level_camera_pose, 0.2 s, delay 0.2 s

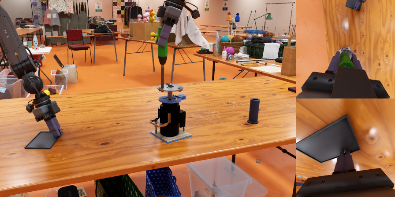R -364 456 1051, 38 92 -13, 31 1 95, 5. L 45 101 1038, -35 94 -3, -8 0 100, 37. Base. Camera 1236, 0 29 96, 100 1 0
R409614513538592487531501595005 L511525510465594497492500600037 B500500500

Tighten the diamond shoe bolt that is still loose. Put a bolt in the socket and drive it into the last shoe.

R408614513534593488531501595007 L511525510465594497492500600000
